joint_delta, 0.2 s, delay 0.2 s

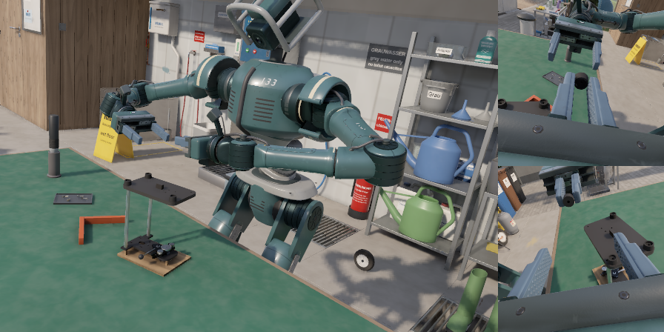R joints 46 64 -55 116 -39 47 -73, 390 -98 1044, -1 97 -23, 100 1 0, 78. L joints 74 58 -89 120 -15 27 -91, 379 20 1067, 0 -99 -12, -100 0 -1, 17. Torso joints 402. Base. Camera 1056 824 1348, -73 -62 -30, -67 73 13

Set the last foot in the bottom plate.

R576553451429348648564506 L763502322512223568851496 T506 B500500500
